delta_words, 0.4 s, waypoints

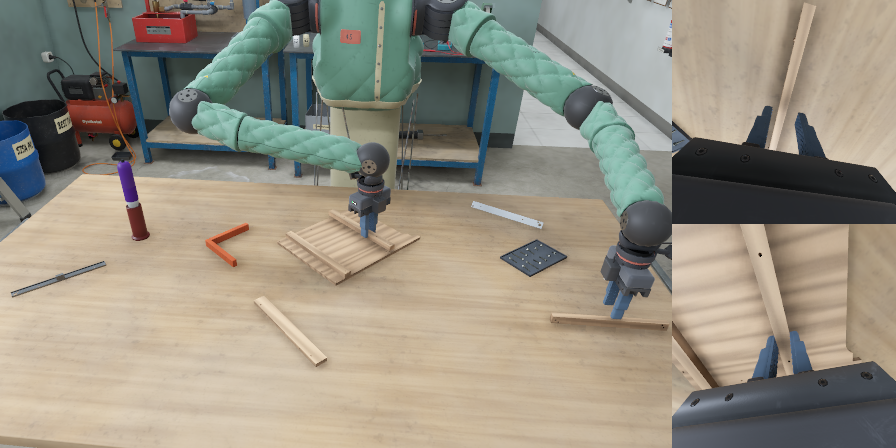R 90 727 1140, -1 100 0, 75 0 66, 18. L 592 707 811, -1 100 1, -9 0 -100, 33. Base. Camera 760, 0 53 85, 100 0 0

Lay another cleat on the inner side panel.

R right 0 close 17 L down 5 B500500500
